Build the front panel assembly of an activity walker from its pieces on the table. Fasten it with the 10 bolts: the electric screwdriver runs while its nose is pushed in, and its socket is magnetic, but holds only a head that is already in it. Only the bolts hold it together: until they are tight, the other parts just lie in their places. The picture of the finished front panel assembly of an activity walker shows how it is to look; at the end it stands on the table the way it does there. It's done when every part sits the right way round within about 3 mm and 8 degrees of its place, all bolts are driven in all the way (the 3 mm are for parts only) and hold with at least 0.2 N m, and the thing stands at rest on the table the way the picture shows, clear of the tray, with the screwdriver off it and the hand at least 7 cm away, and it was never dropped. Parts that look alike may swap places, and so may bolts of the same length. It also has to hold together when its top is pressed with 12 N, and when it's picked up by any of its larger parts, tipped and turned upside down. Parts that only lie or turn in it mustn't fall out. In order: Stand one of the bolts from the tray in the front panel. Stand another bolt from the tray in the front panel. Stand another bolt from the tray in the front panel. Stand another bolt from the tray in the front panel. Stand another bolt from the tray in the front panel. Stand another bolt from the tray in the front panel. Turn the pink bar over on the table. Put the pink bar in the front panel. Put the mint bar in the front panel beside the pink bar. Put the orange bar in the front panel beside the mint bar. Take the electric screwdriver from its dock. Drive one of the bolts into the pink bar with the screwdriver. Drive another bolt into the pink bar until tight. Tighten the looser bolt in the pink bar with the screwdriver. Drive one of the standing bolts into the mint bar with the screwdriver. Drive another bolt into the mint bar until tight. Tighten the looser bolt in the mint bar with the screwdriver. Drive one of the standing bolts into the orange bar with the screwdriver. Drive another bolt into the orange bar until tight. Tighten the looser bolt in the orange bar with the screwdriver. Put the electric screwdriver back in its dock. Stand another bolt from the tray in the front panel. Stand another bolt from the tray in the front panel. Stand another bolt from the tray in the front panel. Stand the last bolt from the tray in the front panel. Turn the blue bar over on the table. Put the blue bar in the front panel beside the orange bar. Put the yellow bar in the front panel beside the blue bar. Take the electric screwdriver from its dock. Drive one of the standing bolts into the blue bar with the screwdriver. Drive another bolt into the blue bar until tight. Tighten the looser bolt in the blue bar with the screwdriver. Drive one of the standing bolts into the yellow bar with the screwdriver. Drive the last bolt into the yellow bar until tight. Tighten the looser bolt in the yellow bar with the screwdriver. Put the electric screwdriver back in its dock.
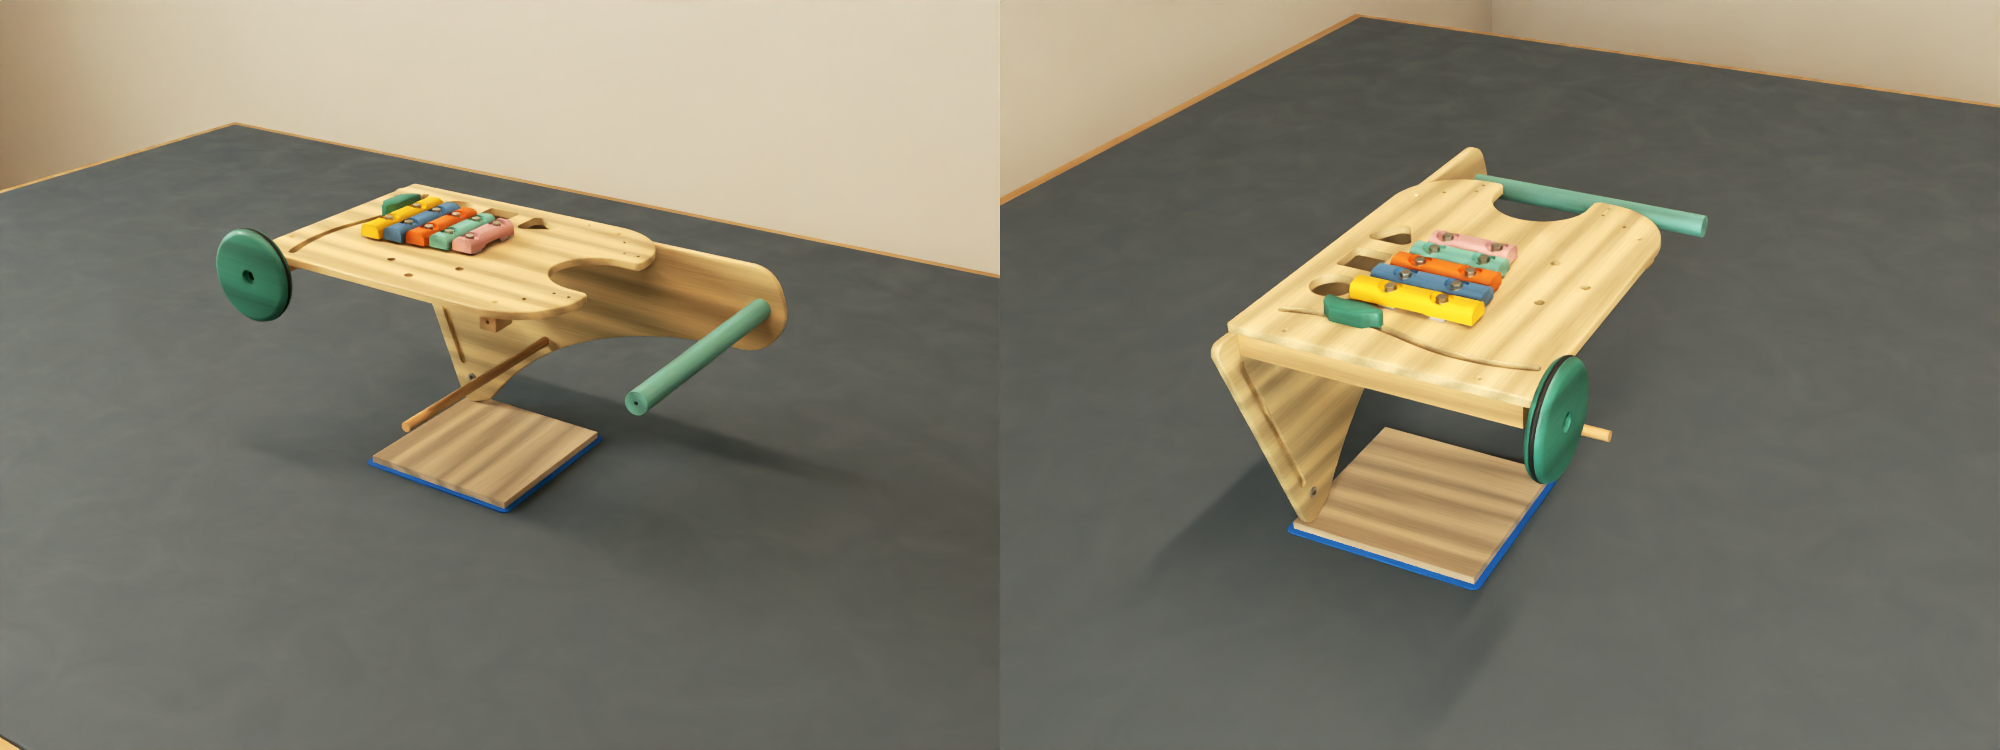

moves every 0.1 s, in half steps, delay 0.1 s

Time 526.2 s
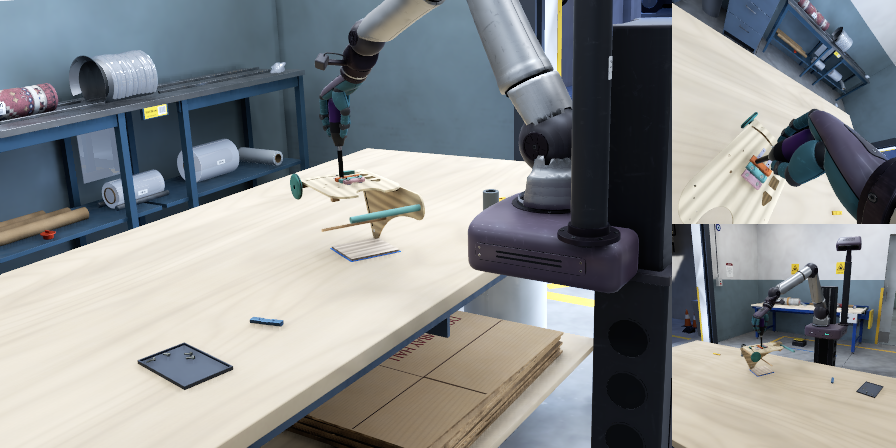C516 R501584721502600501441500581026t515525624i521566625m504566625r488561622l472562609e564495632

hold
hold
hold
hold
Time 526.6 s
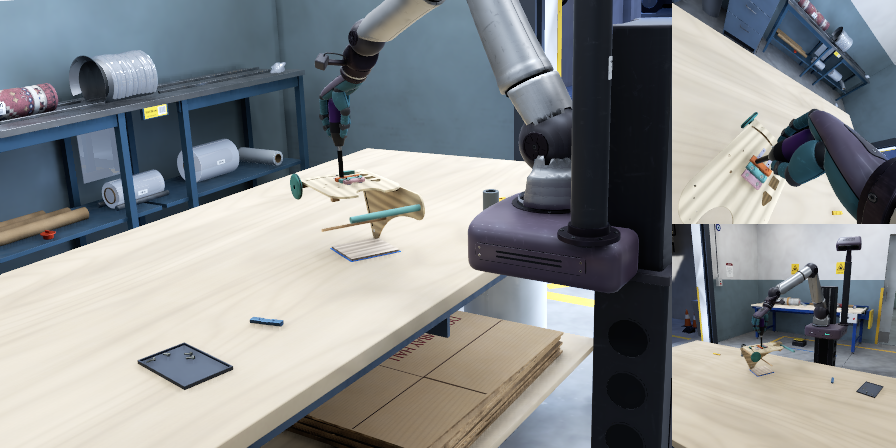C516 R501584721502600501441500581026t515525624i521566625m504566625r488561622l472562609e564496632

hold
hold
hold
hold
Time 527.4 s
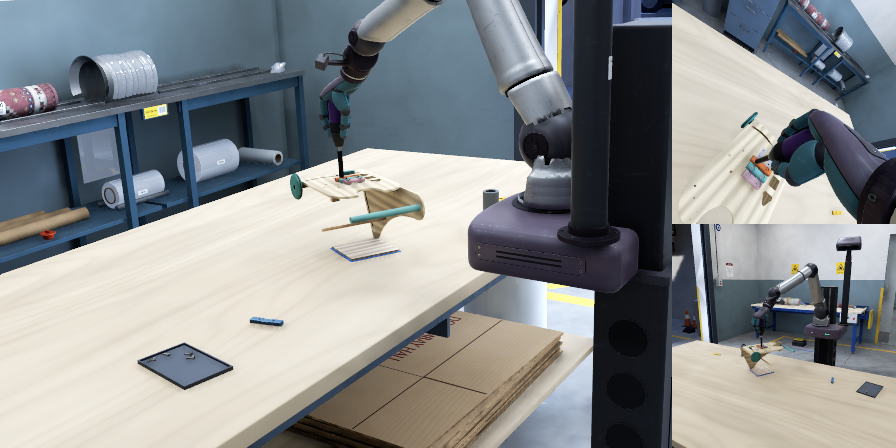C516 R501584721502600501441500581026t515525624i521566625m504566625r488561622l472562609e564496632

R503500498
R503494498501502502500
R503492498
R502492499
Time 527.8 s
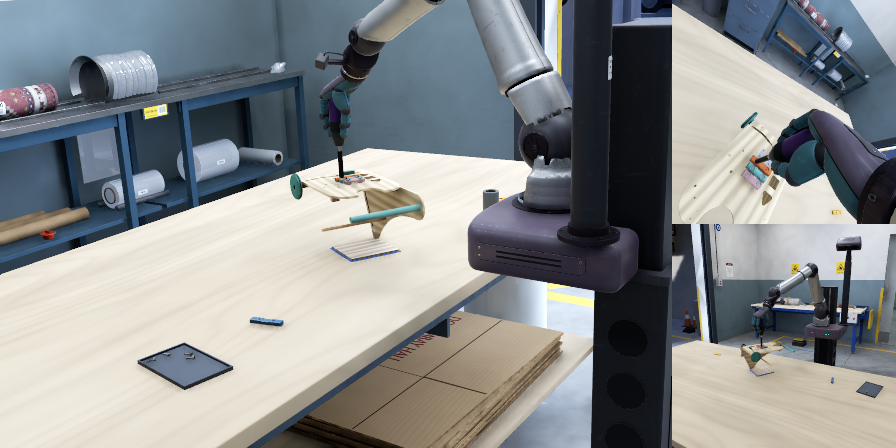C516 R501583721501600501442500581026t515525624i521566625m504566625r488561622l472562609e564495632

R502492499500494500500
R502492499500488500500
R504490499500486500500
R502490499501488502500
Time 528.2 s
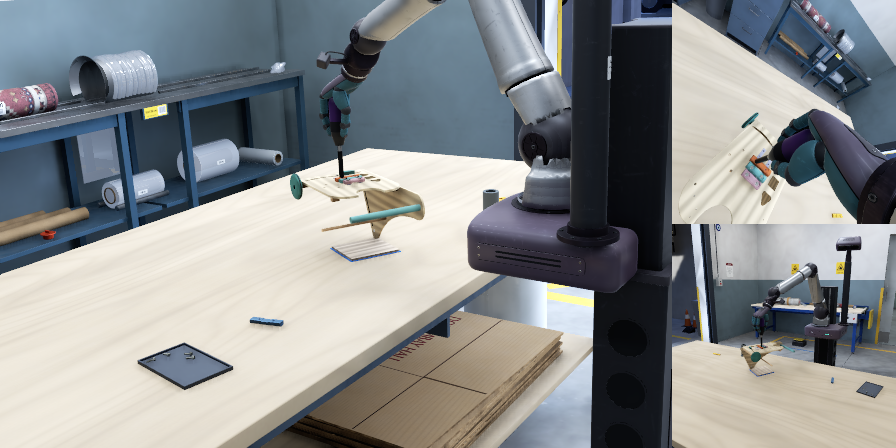C516 R501583721501600501438500578026t515525624i521566625m504566625r488561622l472562609e566495633

R502492499501504502500
R502494499500520500500
hold
R499498498500506500500
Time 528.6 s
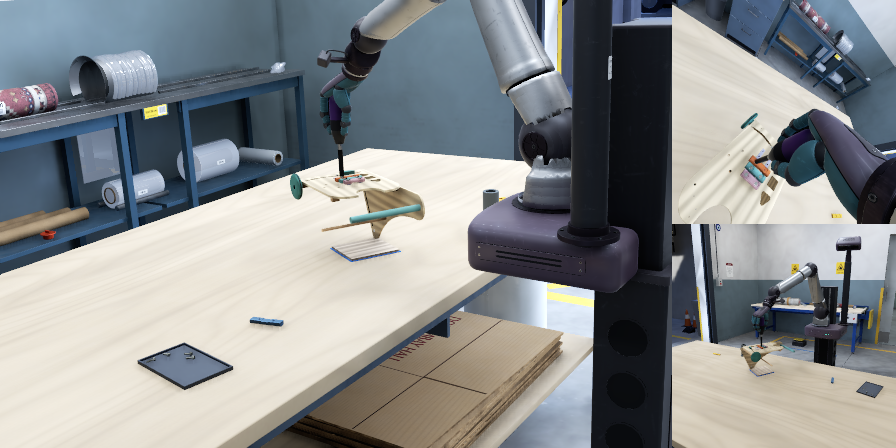C516 R501582721501600501441500581026t515525624i521566625m504566625r488561622l472562609e565495632

R502496499
hold
hold
hold
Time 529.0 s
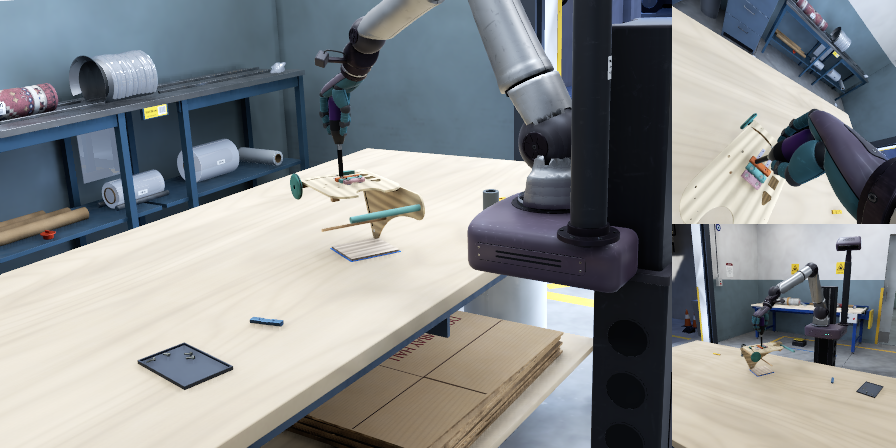C516 R501582721501600501442500581026t515525624i521566625m504566625r488561622l472562609e564495631

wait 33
R501494502
R499484513
R496474527
R493476550
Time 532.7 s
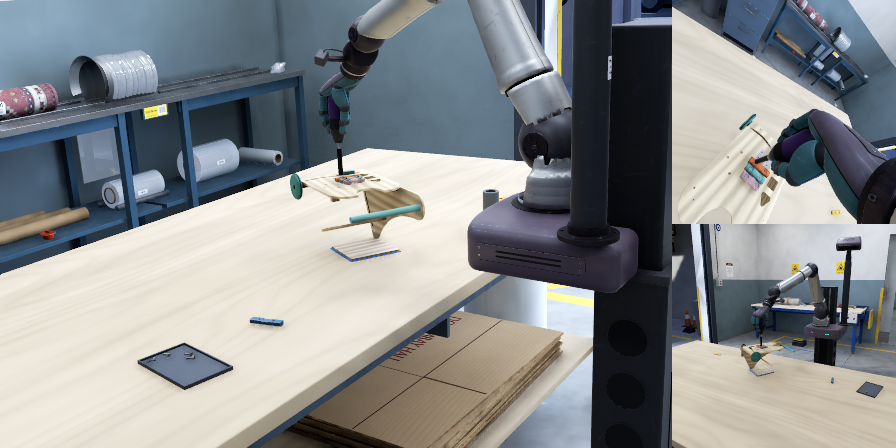C516 R501581723501600501442500581026t515525624i521566625m504566625r488561622l472562609e564495632

R489486567
R489498567
R491500556
R496498534
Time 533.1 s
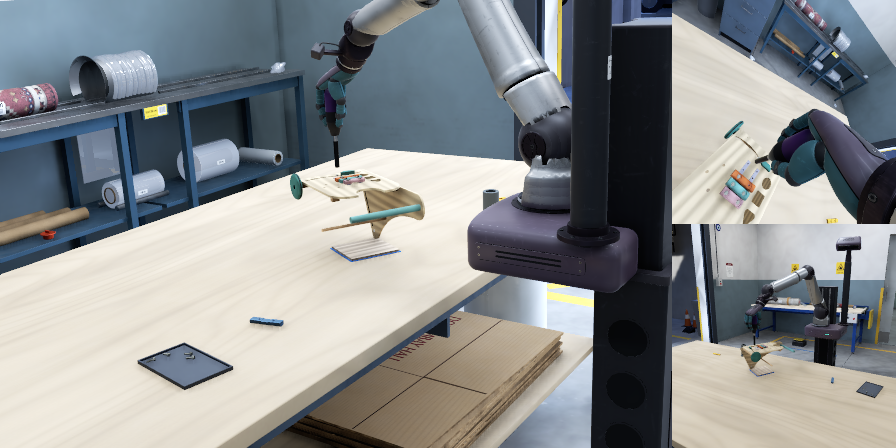C516 R499580734501600501442500581026t515525624i521566625m504566625r488561622l472562609e561500640

R500496519
hold
hold
hold
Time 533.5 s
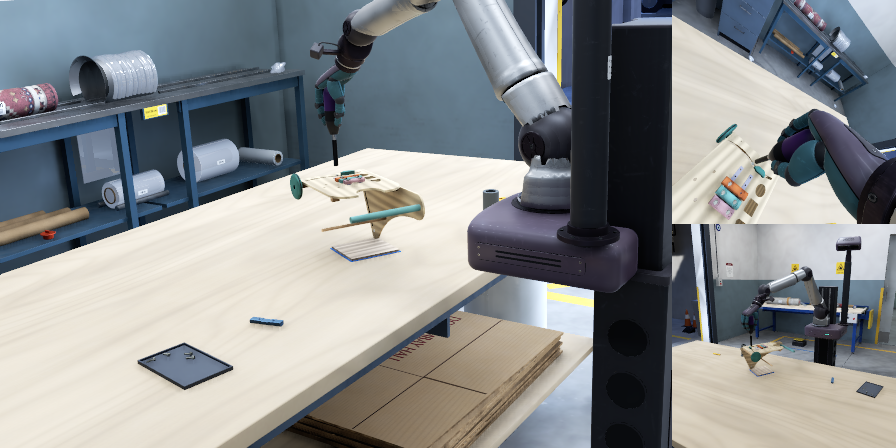C516 R498580736501600501442500581026t515525624i521566625m504566625r488561622l472562609e561502642

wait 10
R502500499
R502504496
R502508496
R502510496
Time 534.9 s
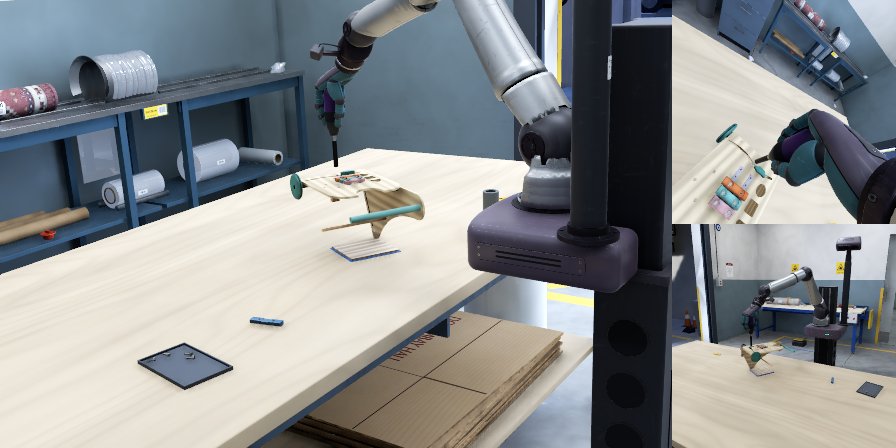C516 R498581736501600501442500581026t515525624i521566625m504566625r488561622l472562609e561502642

R502510499
R503512498
R504510499
R503510498
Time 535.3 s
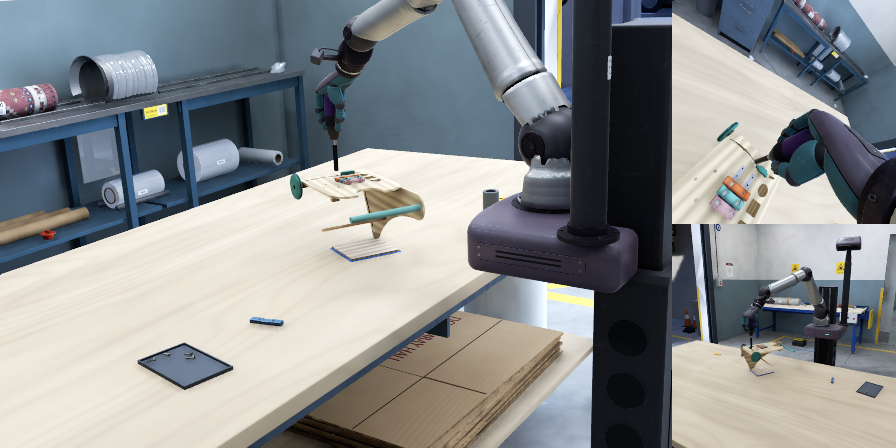C516 R498583736501600501442500581026t515525624i521566625m504566625r488561622l472562609e560502642

R503510498
R502510499
R502510499
R503508501
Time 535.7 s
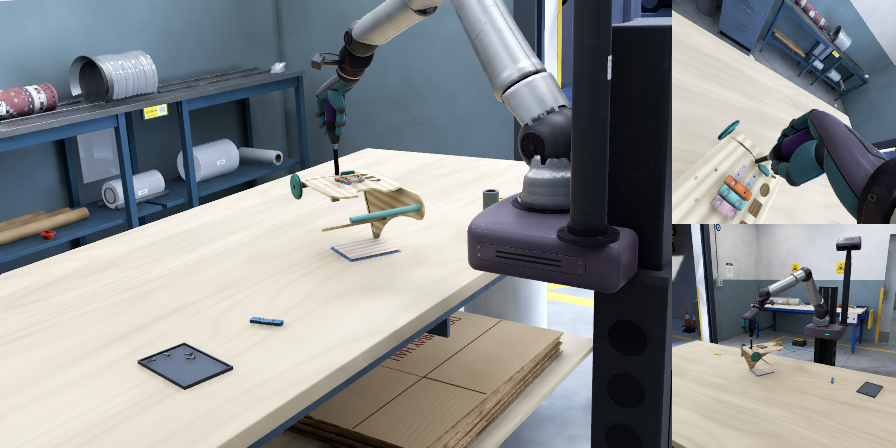C516 R499585736501600501442500581026t515525624i521566625m504566625r488561622l472562609e560502643

R503510498
R502512499
R502512499
hold
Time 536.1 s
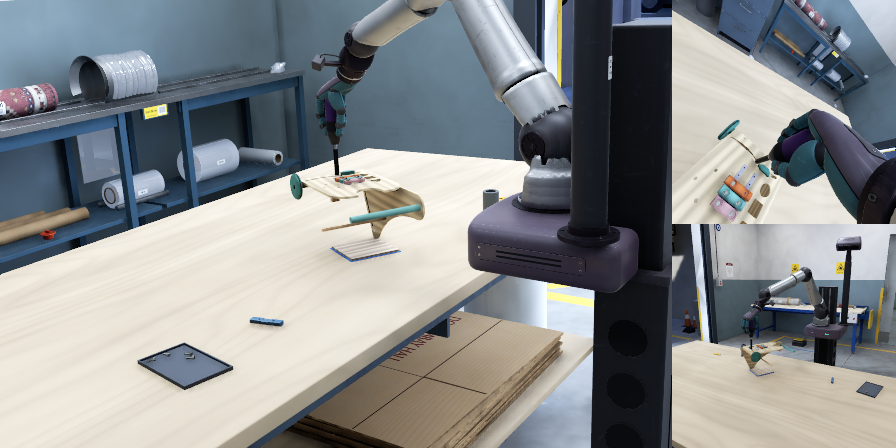C516 R499586736501600501442499581026t515525624i521566625m504566625r488561622l472562609e560503643

hold
hold
hold
R503502498
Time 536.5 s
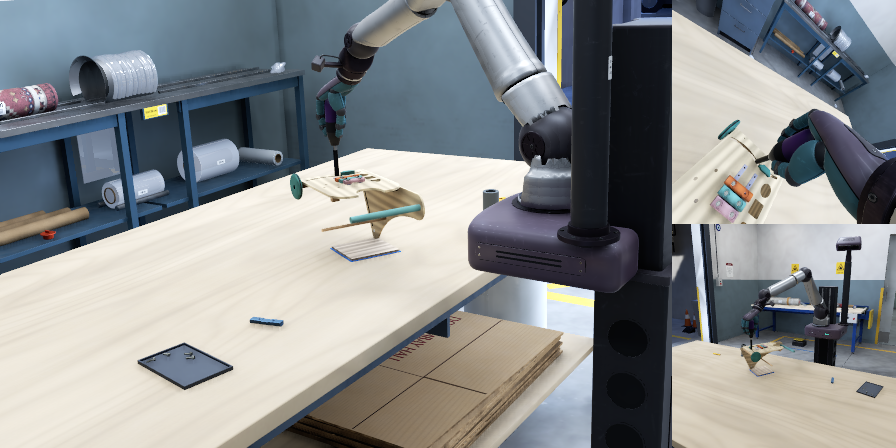C516 R499586736501600501442499581026t515525624i521566625m504566625r488561622l472562609e560503644

R503498498
hold
R503498498
hold
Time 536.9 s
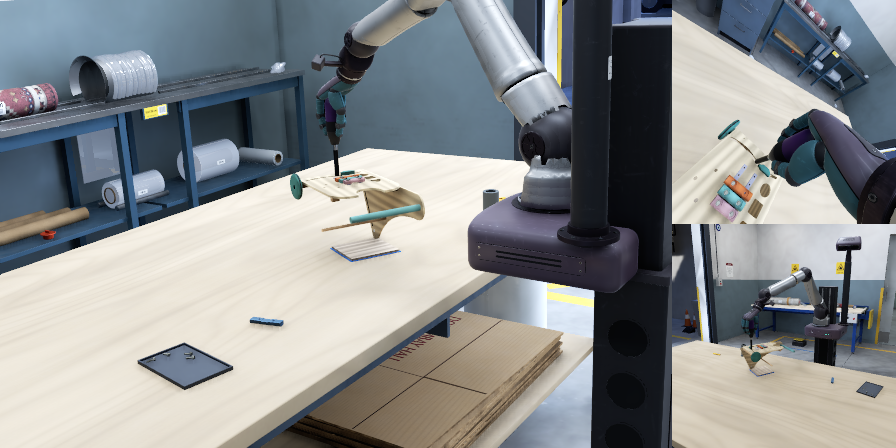C516 R499586736501600501442499581026t515525624i521566625m504566625r488561622l472562609e560503643

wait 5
R502500499
R502488499
R502470499
R511454488
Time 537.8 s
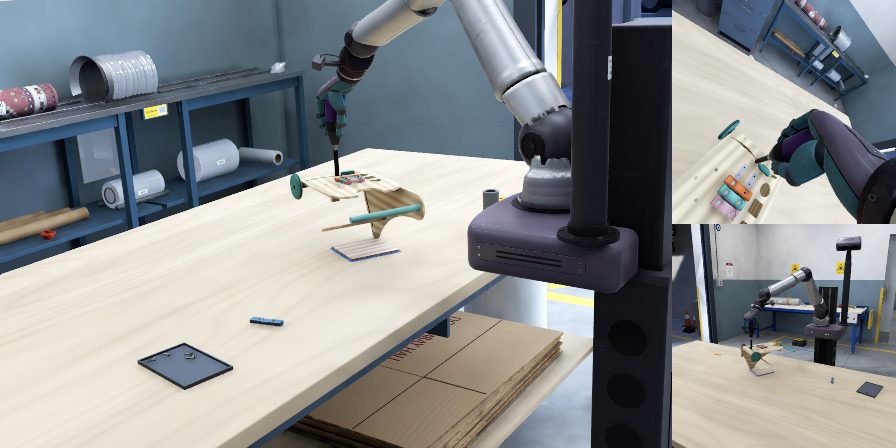C516 R499585736501600501442500581026t515525624i521566625m504566625r488561622l472562609e560502643

R523446473
R536460457t504534486
R541474449
R539488453
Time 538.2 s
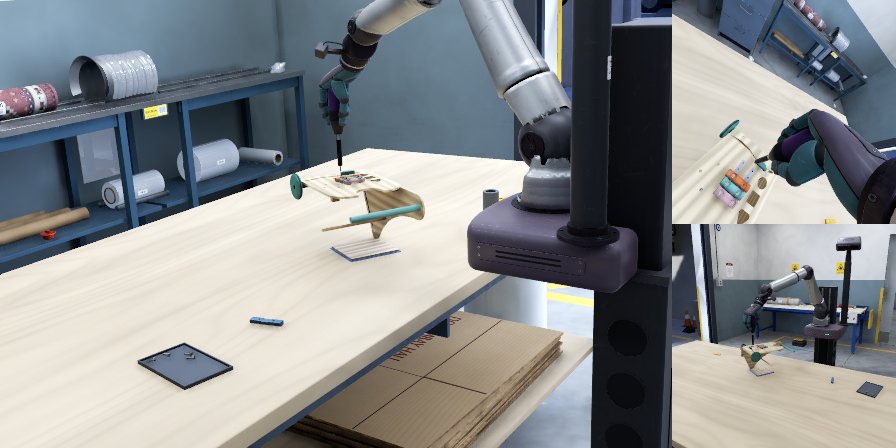C516 R502578732501600501442499581026t515525624i521566625m504566625r488561622l472562609e564498638

R532494462
R521496474
R513496484
R508498490499500498500
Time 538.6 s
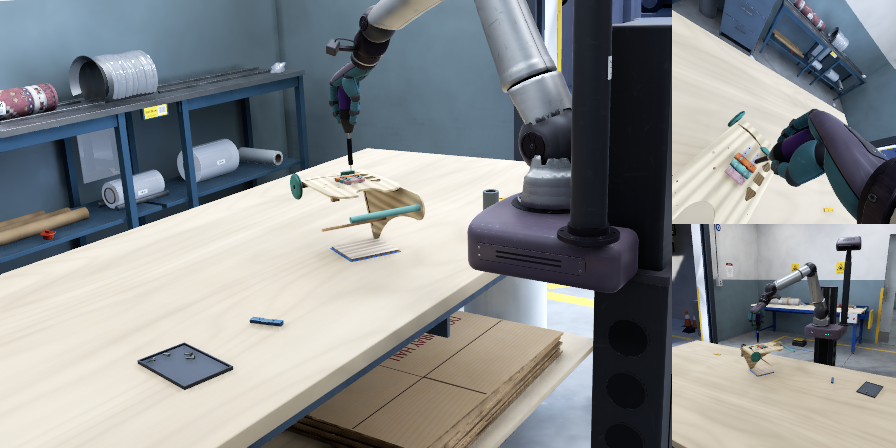C516 R507577725501600501442499581026t515525624i521566625m504566625r488561622l472562609e568494632

hold
hold
hold
hold
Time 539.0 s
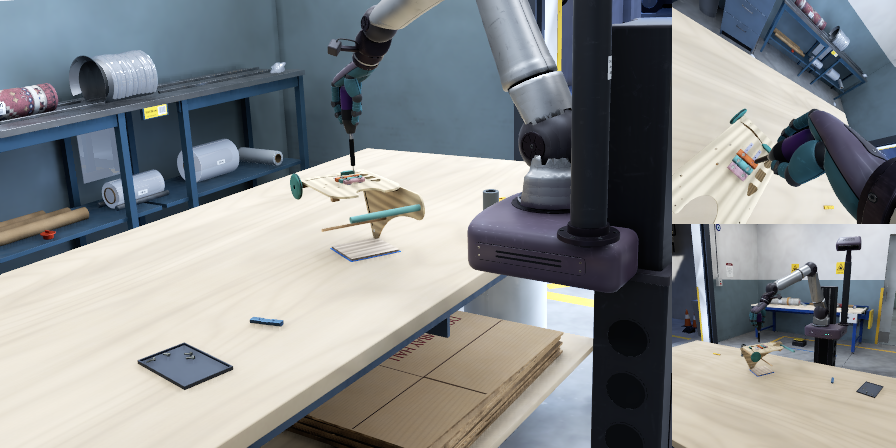C516 R508577724502600501442500581026t515525624i521566625m504566625r488561622l472562609e568494632

hold
hold
hold
R502496499
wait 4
R502502499t504534487
R502508499
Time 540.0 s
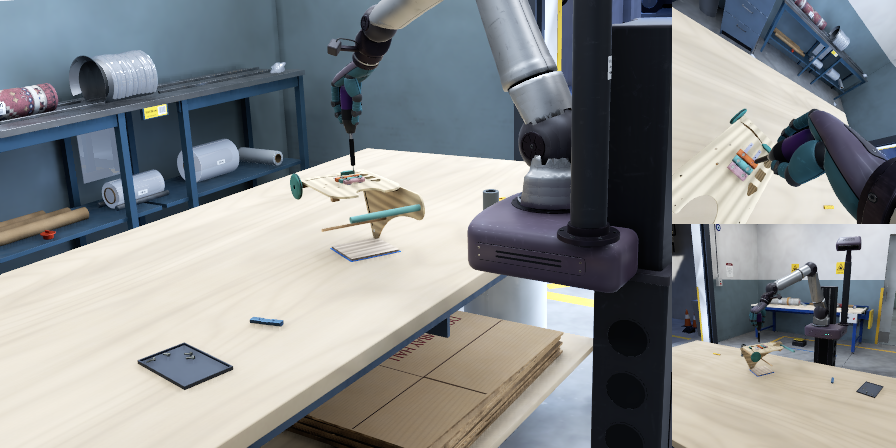C516 R508577724502600501442500581026t515525624i521566625m504566625r488561622l472562609e568494632

R501512497
R502510496
R502508496m501489495
hold
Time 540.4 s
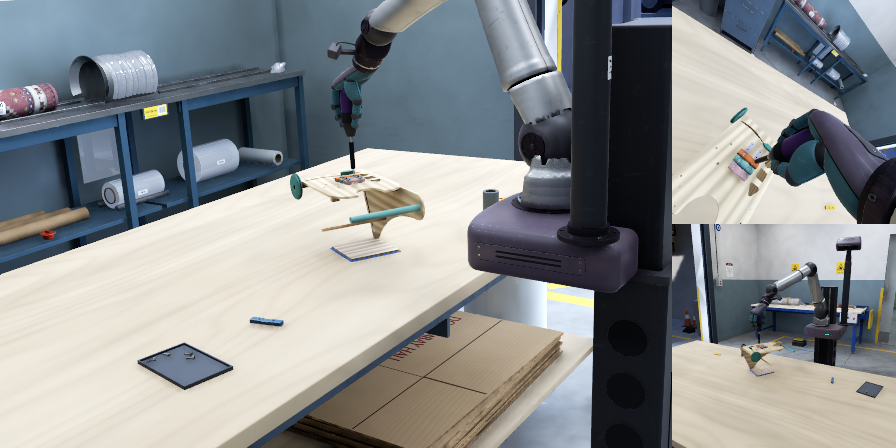C516 R508579724502600501442500581026t516525624i521566625m504566625r488561622l472562609e568494632

R500500500
Rt503534486
R500498500
R503498498
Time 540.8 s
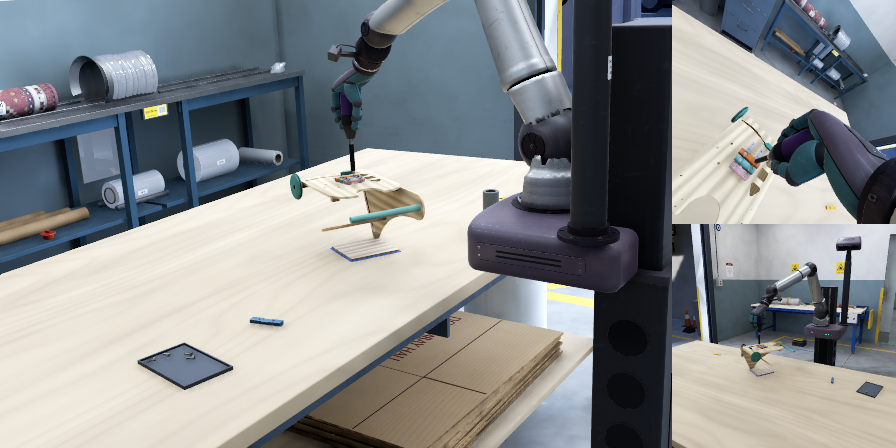C516 R508580724502600501442500581026t516525624i521566625m504566625r488561622l472562609e568494632

hold
R506498498
R504498499
R501498502
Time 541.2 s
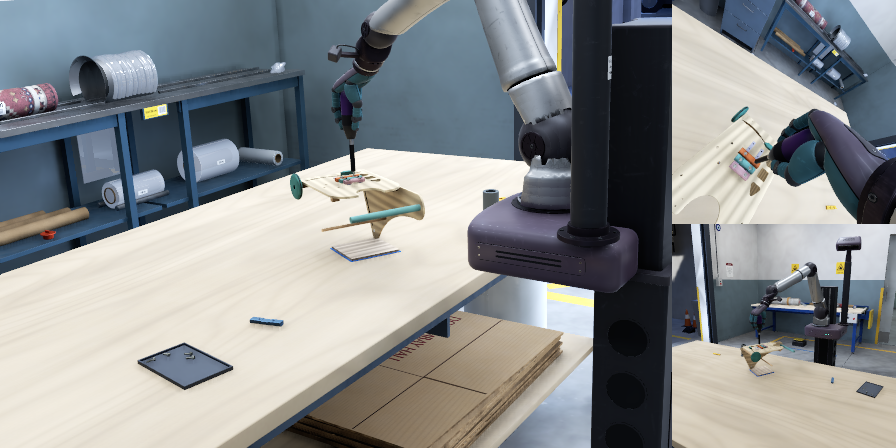C516 R508581724502600501442500581026t516525624i521566625m504566625r488561622l472562609e568494632

Rt502534487
R499498498
hold
R502498496
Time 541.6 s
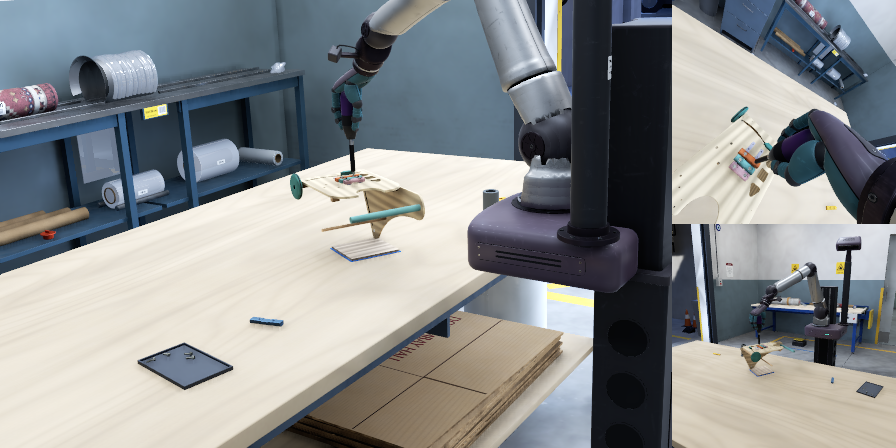C516 R508581724502600501442500581026t515525624i521566625m504566625r488561622l472562609e568494633

hold
R504496499
R503496501
R501498502
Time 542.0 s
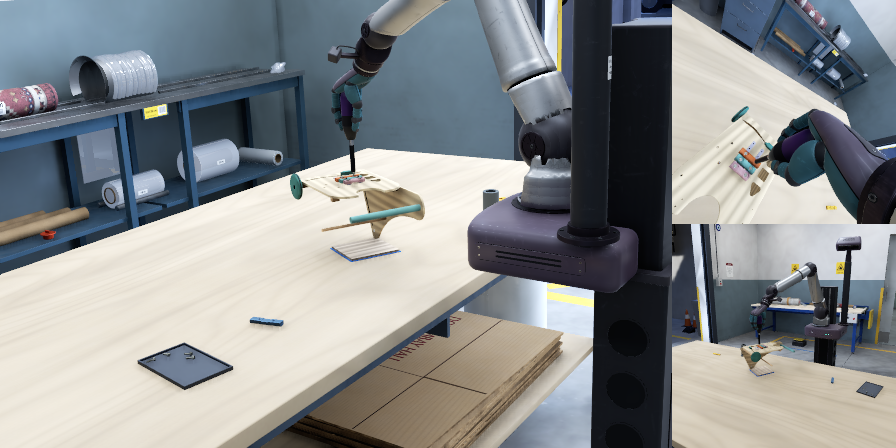C516 R508581724502600501442500581026t515525624i521566625m504566625r488561622l472562609e568494633

hold
hold
hold
hold
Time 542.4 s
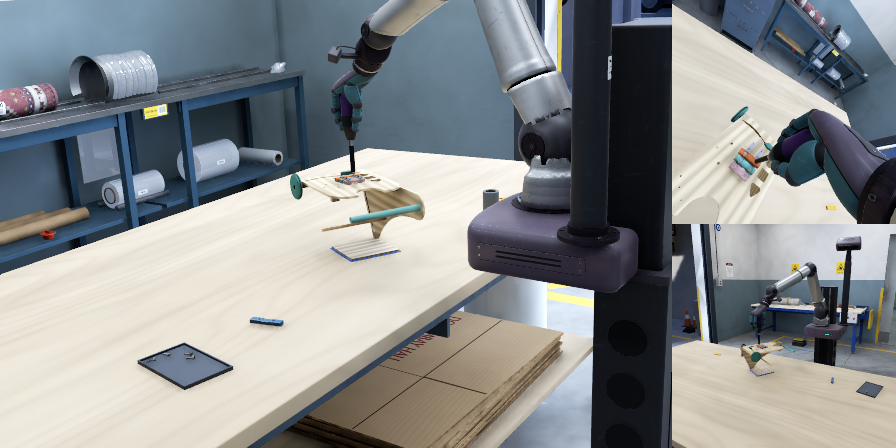C516 R508581724502600501442500581026t515525624i521566625m504566625r488561622l472562609e568494633

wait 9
R502498496
R504502495t503534487
hold
R503504498
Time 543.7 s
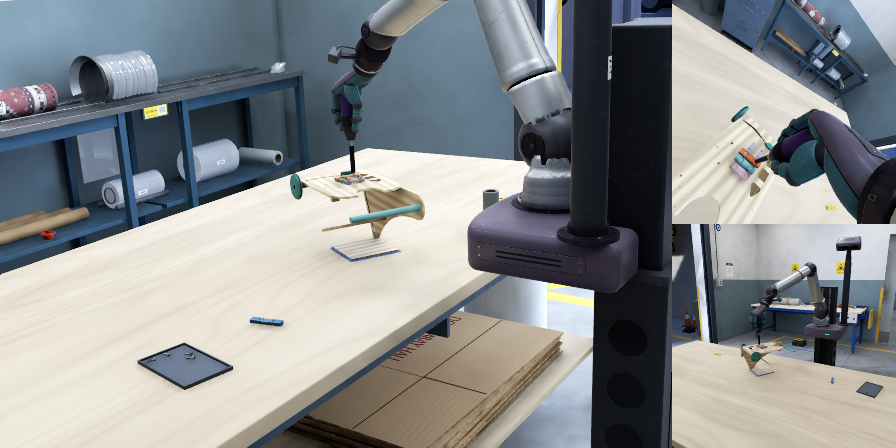C516 R508582724502600501442500581026t515525624i521566625m504566625r488561622l472562609e568494633

R502502499
hold
R501498497
R502498496
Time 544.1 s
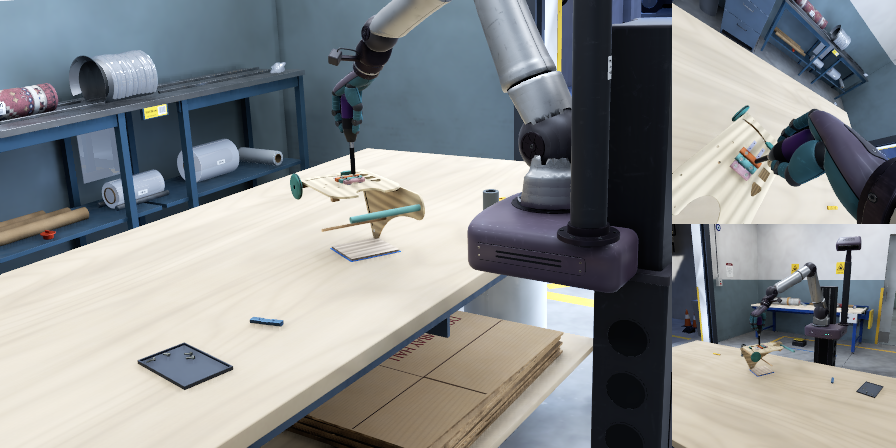C516 R508582724501600501442500581026t515525624i521566625m504566625r488561622l472562609e568494633

hold
R506498498
R504498499
R503498501
R500498500
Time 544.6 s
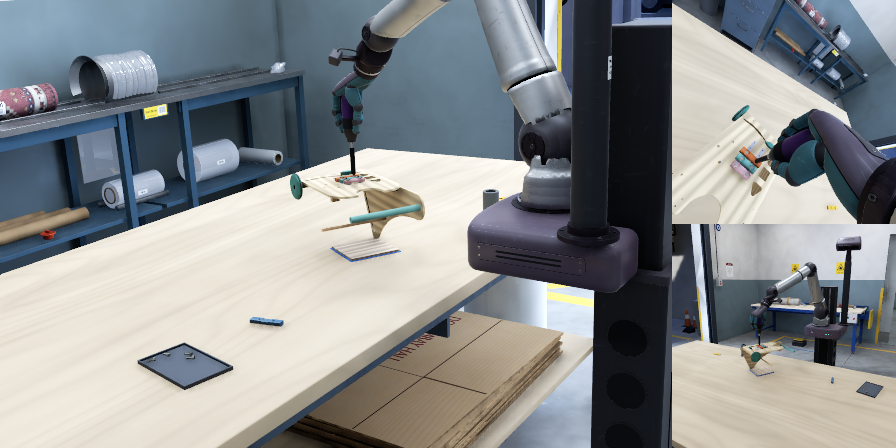C516 R508582724501600501442500581026t515525624i521566625m504566625r488561622l472562609e568494633

Rm500489496
hold
R503500498
hold
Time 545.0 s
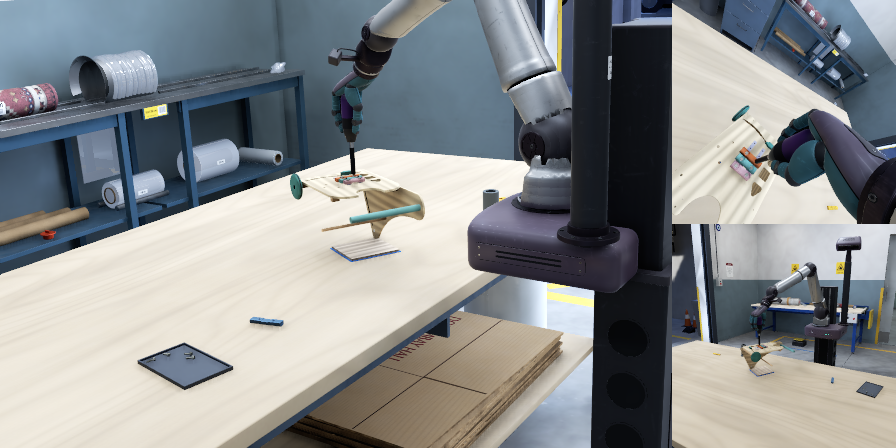C516 R508582724501600501442500581026t515525624i521566625m504566625r488561622l472562609e568494633

hold
hold
hold
hold
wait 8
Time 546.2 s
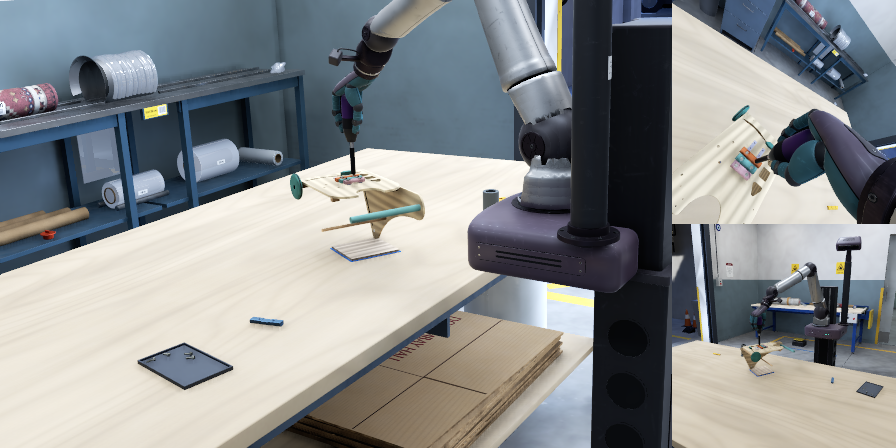C516 R508582724501600501442500581026t515525624i521566625m504566625r488561622l472562609e568494633

R500502500
R500504500
R500506500
R502506499
R502508499
hold
